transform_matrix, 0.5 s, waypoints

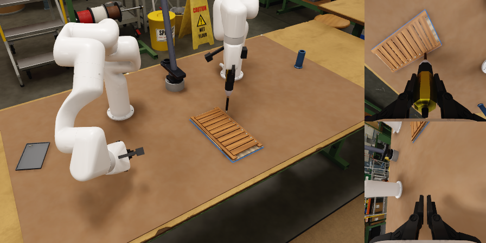R 435 -441 102, -50 65 -57, 69 -11 -72, 6. L 358 64 236, 0 1 -100, -87 50 1, 33. Camera 1214 -668 900, -67 39 -64, 51 86 -1
right matrix: 0.528 0.687 -0.500 0.435 0.753 -0.107 0.649 -0.441 0.392 -0.719 -0.573 0.102; gripper: 0.006
left matrix: -0.497 -0.867 -0.002 0.358 -0.867 0.497 0.008 0.064 -0.006 0.005 -1.000 0.236; gripper: 0.033

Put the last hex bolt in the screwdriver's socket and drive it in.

right matrix: 0.871 0.349 -0.345 0.379 0.489 -0.687 0.538 -0.545 -0.050 -0.637 -0.769 0.101; gripper: 0.008
left matrix: -0.498 -0.867 0.000 0.359 -0.867 0.498 0.007 0.063 -0.006 0.003 -1.000 0.223; gripper: 0.000
